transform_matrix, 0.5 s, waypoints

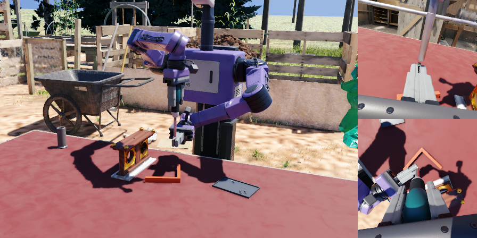R 519 79 300, 0 0 -100, 98 -18 0, 35. L 511 77 140, 97 21 -10, 21 -98 0, 2. Base. Camera 1642 650 593, -86 -43 -27, -45 89 2
right matrix: 0.180 0.984 0.000 0.519 0.984 -0.180 0.000 0.079 0.000 0.000 -1.000 0.300; gripper: 0.035
left matrix: 0.101 0.207 0.973 0.511 0.018 -0.978 0.206 0.077 0.995 -0.004 -0.102 0.140; gripper: 0.002
base: 0.000 0.000 0.000

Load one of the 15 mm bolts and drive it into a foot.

right matrix: 0.180 0.984 0.001 0.521 0.984 -0.180 0.001 0.080 0.001 0.001 -1.000 0.291; gripper: 0.025
left matrix: 0.100 0.207 0.973 0.510 0.017 -0.978 0.206 0.077 0.995 -0.004 -0.102 0.140; gripper: 0.004
base: 0.000 0.000 -0.001
